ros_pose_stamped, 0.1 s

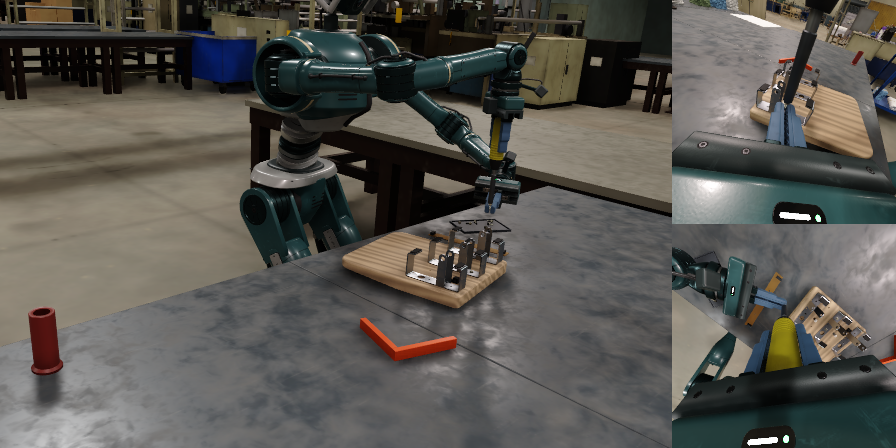R 519 1 1047, 1 1 -100, 71 -70 0, 33. L 518 11 888, 18 -96 -23, -98 -18 0, 3. Base. Camera 979 -1503 1353, -48 81 -33, 85 53 5
right_pose: {position: {x: 0.5193, y: 0.0008, z: 1.0468}, orientation: {x: -0.923, y: -0.384, z: -0.005, w: 0.002}}
right_gripper: {position: 0.0330}
left_pose: {position: {x: 0.5185, y: 0.0106, z: 0.8882}, orientation: {x: 0.604, y: -0.500, z: 0.477, w: 0.397}}
left_gripper: {position: 0.0027}
base: {forward: 0.0000, left: 0.0000, turn_left: 0.000}

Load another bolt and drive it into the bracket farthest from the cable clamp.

right_pose: {position: {x: 0.5206, y: 0.0013, z: 1.0448}, orientation: {x: -0.923, y: -0.384, z: -0.005, w: 0.001}}
right_gripper: {position: 0.0001}
left_pose: {position: {x: 0.5184, y: 0.0106, z: 0.8892}, orientation: {x: 0.604, y: -0.500, z: 0.478, w: 0.397}}
left_gripper: {position: 0.0004}
base: {forward: -0.0001, left: -0.0002, turn_left: 0.000}
